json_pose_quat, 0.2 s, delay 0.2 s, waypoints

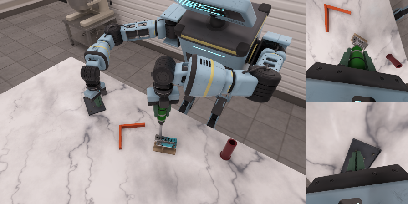R 554 -409 28, 0 0 -100, 99 12 0, 2. L 556 -1 223, -1 0 -100, -67 74 0, 35. Base. Camera 989 261 798, -58 -40 -71, -58 81 1
{"right": {"position": [0.554, -0.409, 0.028], "rotation": [0.001, -0.664, -0.747, -0.001], "gripper": 0.002}, "left": {"position": [0.556, -0.001, 0.223], "rotation": [0.004, 0.358, -0.934, 0.001], "gripper": 0.035}, "base": [0.000, 0.000, 0.000]}

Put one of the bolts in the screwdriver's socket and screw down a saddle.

{"right": {"gripper": 0.000}, "left": {"position": [0.555, 0.000, 0.221], "rotation": [0.002, 0.356, -0.935, 0.002], "gripper": 0.000}}
